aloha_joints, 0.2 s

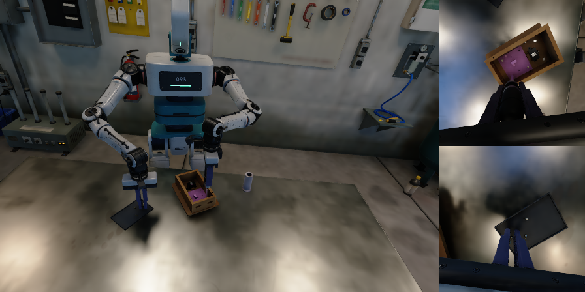R joints 66 28 -78 71 70 -84 -140, 542 -185 23, 0 0 -100, 4 -100 0, 10. L joints 75 15 -68 70 70 -101 -43, 549 91 153, 0 1 -100, -100 6 0, 34. Torso joints 367. Base. Camera 1312 -71 855, -80 20 -56, 19 98 9
[1.308, 0.264, -1.188, 1.222, 1.216, -1.771, -0.755, 0.27, 1.152, 0.492, -1.356, 1.248, 1.220, -1.465, -2.444, 0.08, 0.367, 0.000, 0.000, 0.000]

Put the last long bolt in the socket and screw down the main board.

[1.298, 0.269, -1.187, 1.223, 1.217, -1.757, -0.758, 0.19, 1.146, 0.489, -1.358, 1.238, 1.215, -1.455, -2.447, 0.08, 0.367, 0.000, 0.000, 0.000]
